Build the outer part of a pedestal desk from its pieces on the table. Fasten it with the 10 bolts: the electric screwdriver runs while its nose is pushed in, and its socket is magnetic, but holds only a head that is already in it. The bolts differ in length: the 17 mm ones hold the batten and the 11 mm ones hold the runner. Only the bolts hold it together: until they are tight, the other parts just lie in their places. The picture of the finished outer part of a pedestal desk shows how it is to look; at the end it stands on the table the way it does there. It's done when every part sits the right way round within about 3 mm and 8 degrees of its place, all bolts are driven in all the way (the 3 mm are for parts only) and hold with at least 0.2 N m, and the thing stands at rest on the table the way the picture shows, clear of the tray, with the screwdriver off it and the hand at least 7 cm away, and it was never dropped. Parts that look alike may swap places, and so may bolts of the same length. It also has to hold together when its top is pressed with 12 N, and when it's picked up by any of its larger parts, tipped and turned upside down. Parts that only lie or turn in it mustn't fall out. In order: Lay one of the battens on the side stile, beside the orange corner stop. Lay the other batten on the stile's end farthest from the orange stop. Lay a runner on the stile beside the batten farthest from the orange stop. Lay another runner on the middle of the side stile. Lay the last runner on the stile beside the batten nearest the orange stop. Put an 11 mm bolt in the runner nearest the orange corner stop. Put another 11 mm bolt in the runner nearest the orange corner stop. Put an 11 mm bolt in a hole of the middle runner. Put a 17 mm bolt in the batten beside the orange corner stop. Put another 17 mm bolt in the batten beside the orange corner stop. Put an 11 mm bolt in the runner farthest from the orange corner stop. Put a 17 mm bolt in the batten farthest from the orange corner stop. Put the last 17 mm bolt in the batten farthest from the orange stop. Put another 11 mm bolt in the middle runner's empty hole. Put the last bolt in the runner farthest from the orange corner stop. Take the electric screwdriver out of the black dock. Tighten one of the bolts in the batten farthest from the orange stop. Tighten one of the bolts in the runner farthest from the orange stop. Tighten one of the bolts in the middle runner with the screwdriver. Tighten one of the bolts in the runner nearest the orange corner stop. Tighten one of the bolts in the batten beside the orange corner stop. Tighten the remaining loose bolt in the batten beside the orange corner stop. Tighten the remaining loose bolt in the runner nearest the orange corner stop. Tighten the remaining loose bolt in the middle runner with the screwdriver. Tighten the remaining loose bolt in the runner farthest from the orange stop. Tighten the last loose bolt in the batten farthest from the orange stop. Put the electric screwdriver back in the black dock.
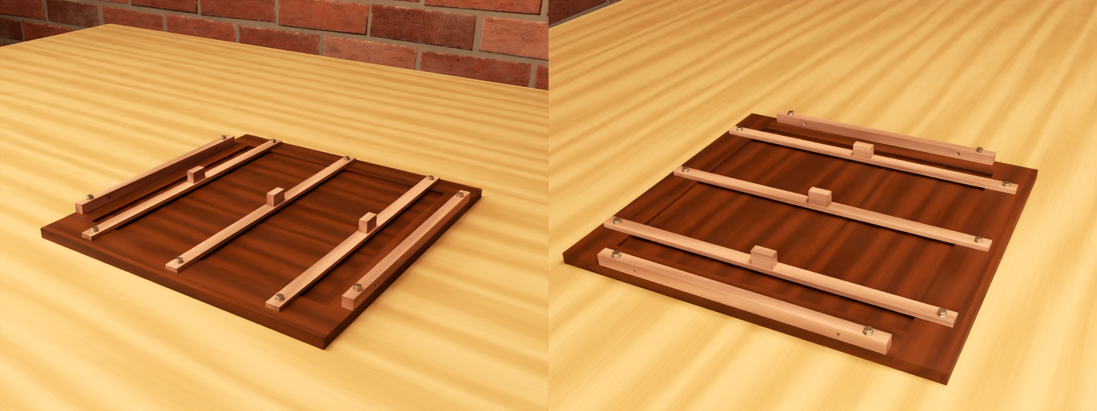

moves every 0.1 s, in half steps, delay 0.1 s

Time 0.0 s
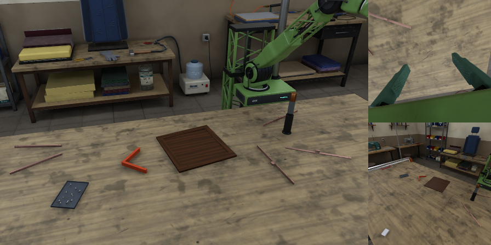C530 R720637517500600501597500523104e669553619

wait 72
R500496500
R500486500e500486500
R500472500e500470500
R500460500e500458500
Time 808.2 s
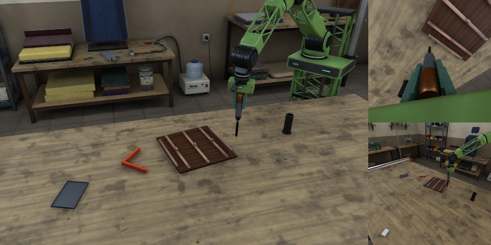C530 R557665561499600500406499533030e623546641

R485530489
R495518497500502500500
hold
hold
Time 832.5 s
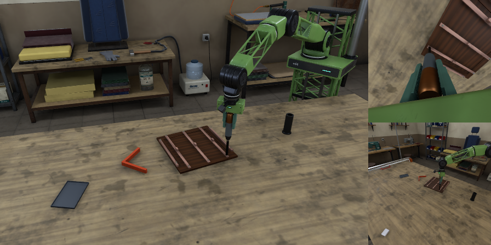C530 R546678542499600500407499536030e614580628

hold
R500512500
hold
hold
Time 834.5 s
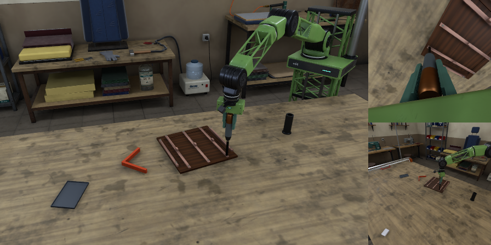C530 R546679542499600500407499537030e614580628

hold
hold
hold
hold
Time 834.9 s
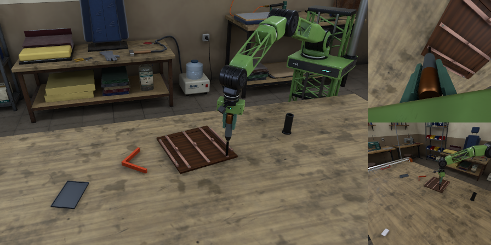C530 R546679542499600500407499537030e614580628

hold
hold
R500512500
hold
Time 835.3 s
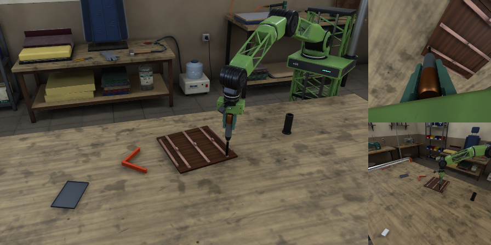C530 R546679542499600500407499536030e614581628

hold
R502510499
hold
hold
hold
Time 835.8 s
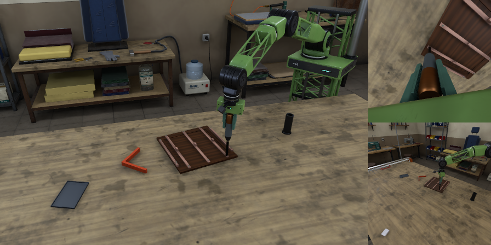C530 R546679542499600500407499536030e614581628

hold
R500512500
hold
hold
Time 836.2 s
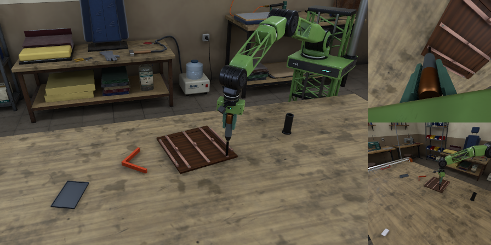C530 R546679542499600500407499536030e614581628

R502510499
hold
hold
hold
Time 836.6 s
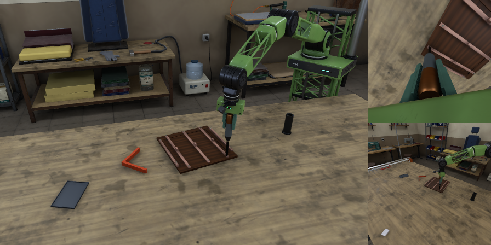C530 R546679542499600500407499536030e614581628

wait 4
R500508500
R498506501499500498500
R497504503496500495500
R494504508493500492500
R489504512489500491500
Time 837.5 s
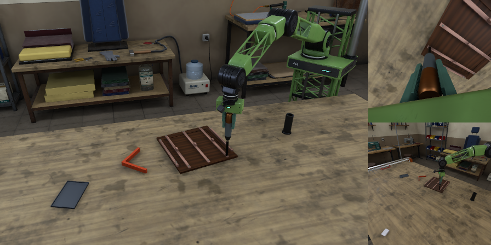C530 R545679542501600498407502536030e613580628

R486506515488500489500
R485508516489500488500
R485508516489500488500
R483508517488500489500
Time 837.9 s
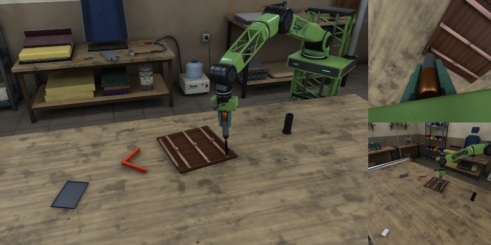C530 R542679545510599489407513535030e609578633

R483508517488502486500
R483512517488502486500
R485512516489502488500
R486510518489500491500
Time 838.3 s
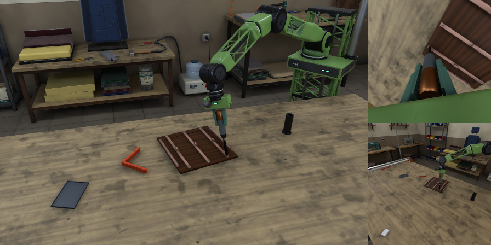C530 R539680549520596478410526534030e602579639

R486510515491498492500
R486508515492500491500
R491502511495500494500
R494490508499500498500
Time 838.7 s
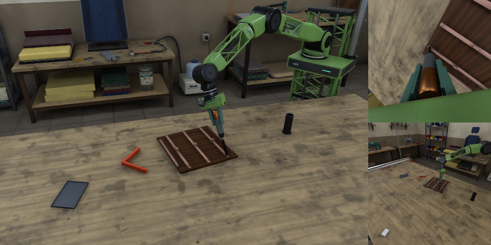C530 R536681552527591470412536531030e597580643

R495476504500500500500
R497466503
R498470501
R500476500
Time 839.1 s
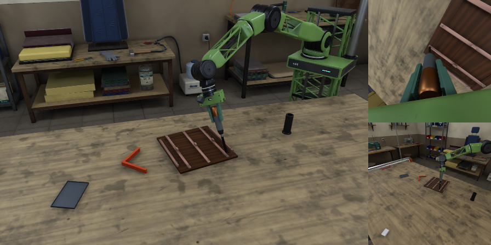C530 R535676552527591470412537531030e597578645

R500488500
hold
hold
hold
hold
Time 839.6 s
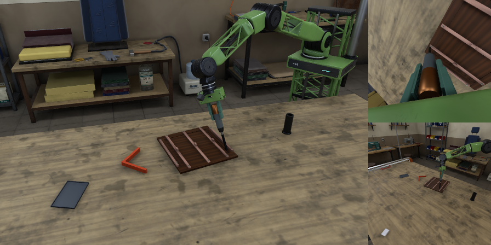C530 R536674552528591470412537531030e597577645

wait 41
R500490500
R500476500
R500464500
R500462500
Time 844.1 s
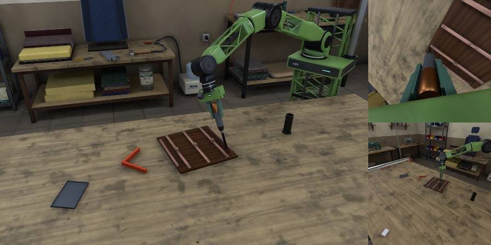C530 R535671552527591470412537531030e597576645

R501472502
R501484502
R500494500
hold
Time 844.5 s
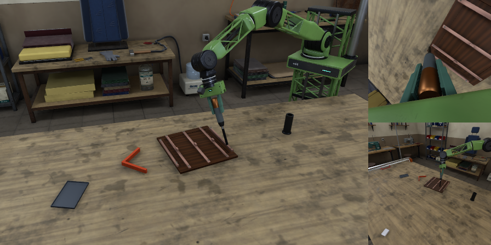C530 R536666552527591470412537531030e598573646

hold
B502499501
B509493505
B522484510
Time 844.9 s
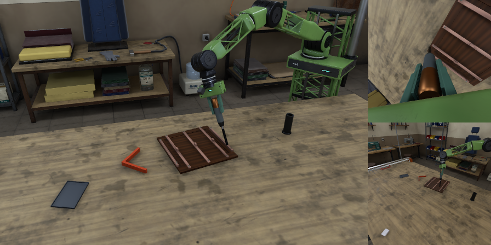C530 R536666552528591470412537531030e598573646

B535476516
B542471519
B543469520
B537472518
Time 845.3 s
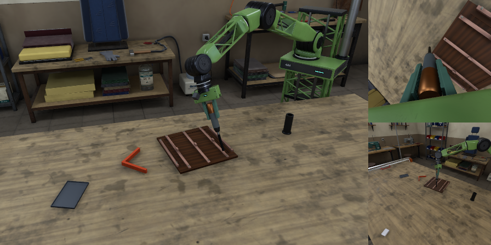C530 R528666539529591472411537527030e588573637

B528479514
B515489508
hold
hold
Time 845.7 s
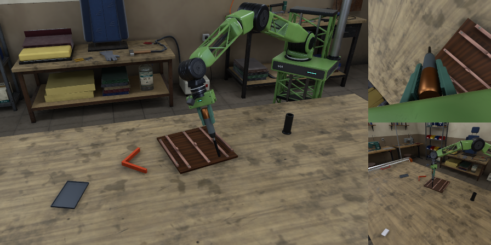C530 R524667529530591473410537523030e578573628

hold
hold
hold
hold
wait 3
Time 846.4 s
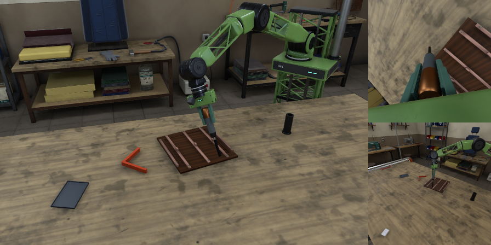C530 R524666530530591473410537524030e579573628

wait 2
R500498500501498502500
R500500503501494504500
R500500503501486507500
R500500503504480510500
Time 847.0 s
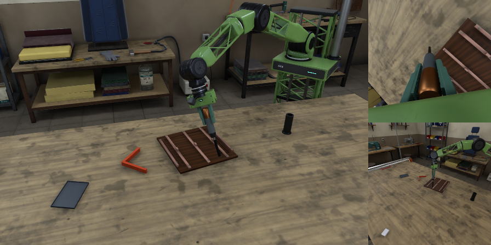C530 R524667530529592474408534521030e579573628

R500502503506476513500
R501502504506474516500
R500500506506472516500
R500502506507472517500
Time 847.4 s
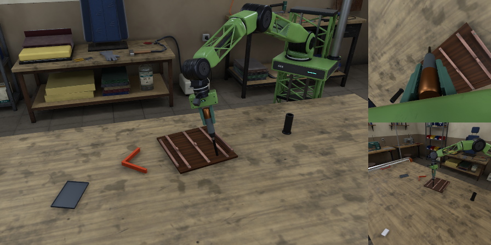C530 R524667531523596483403524505030e581574626

R498504504507472517500
R498500504506472516500
R498500504506472516500
R498502504506472516500
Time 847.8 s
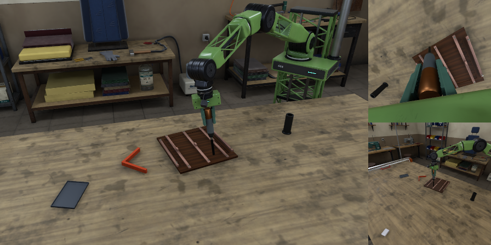C530 R523668532514599491402513485030e584574623

R500500503506472516500
R498502504506474516500
R498508501506478513500
R498512501505484509500
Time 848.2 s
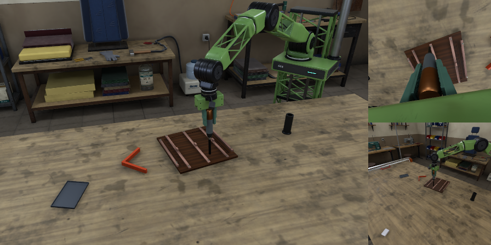C530 R523669533503600498406502466030e588572621

R500514500502490506500
R500510500
hold
R500502500
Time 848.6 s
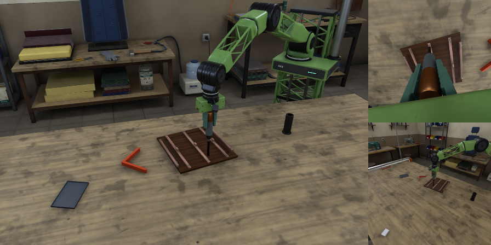C530 R523672533500600499408500460030e589572620

hold
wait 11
R500500500
R502508496
R503514492
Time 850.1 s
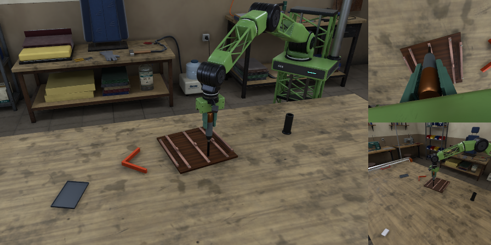C530 R523672533500600499408500460030e589572620

R502516493
R499510498
R498508501
R500508500
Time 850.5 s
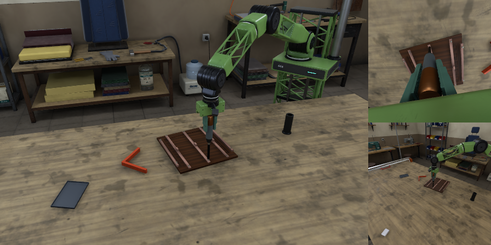C530 R523675532500600499408500460030e589575619

R500510500
R500510500
R500512500
hold
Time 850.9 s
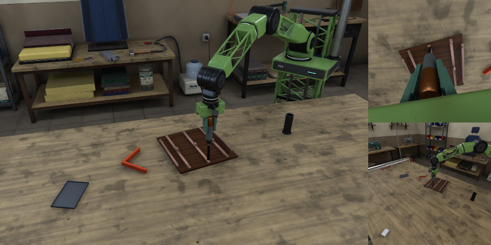C530 R523677532500600499408500460030e589576619

hold
hold
hold
R500510500
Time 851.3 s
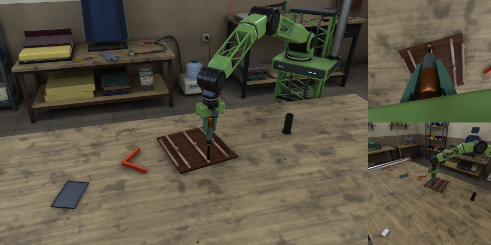C530 R523677532500600500408500460030e589576618

hold
R500510500
hold
R500508500
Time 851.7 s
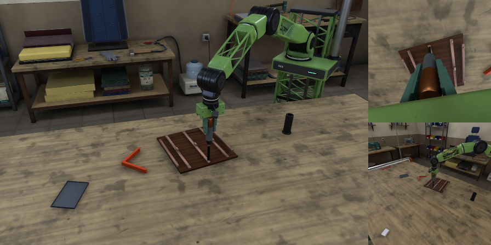C530 R523678532500600499408500460030e589576619

R500510500
hold
hold
hold
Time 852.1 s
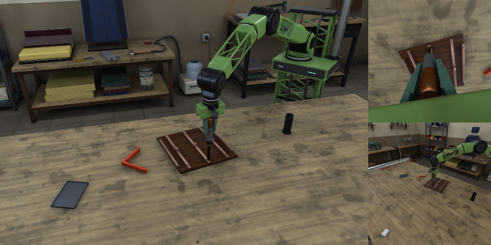C530 R523678532500600499408500460030e589576618

R500510500
hold
hold
R500510500
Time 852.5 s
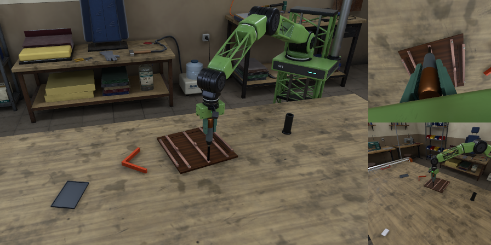C530 R523678532500600499408500460030e589576618

hold
hold
hold
R500510500
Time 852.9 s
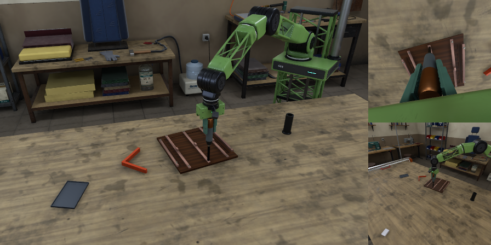C530 R523678532500600499408500460030e589576618

hold
hold
R500510500
hold
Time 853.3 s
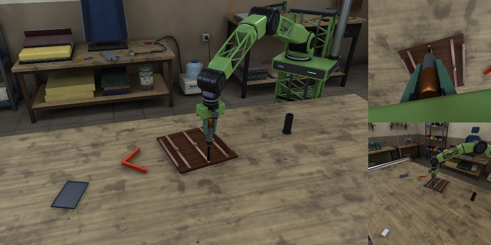C530 R523678532500600499408500460030e589576618

hold
R500510500
hold
hold
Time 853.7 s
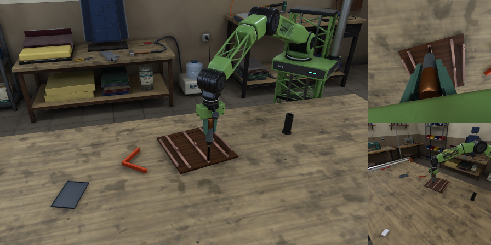C530 R523678532500600499408500460030e589576618

R500510500
hold
hold
R500510500
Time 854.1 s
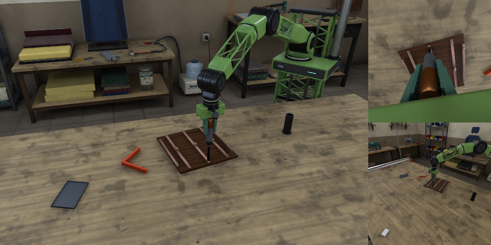C530 R523679532500600499408500460030e589577618

hold
R500512500
hold
R500510500
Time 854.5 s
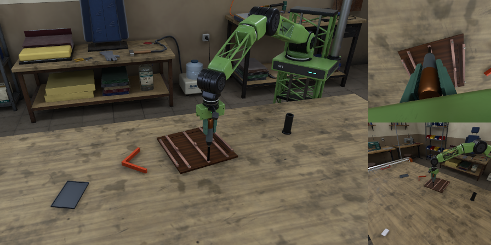C530 R523679532500600499408500460030e589577618

hold
hold
hold
R500510500
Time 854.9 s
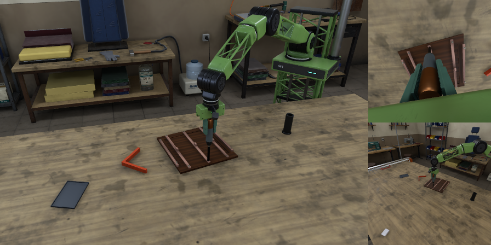C530 R523679532500600499408500460030e589577618

hold
hold
R500512500500500500500
hold
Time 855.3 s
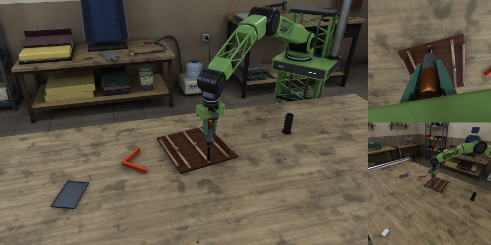C530 R523679532500600500408500460030e589577618

hold
hold
hold
hold
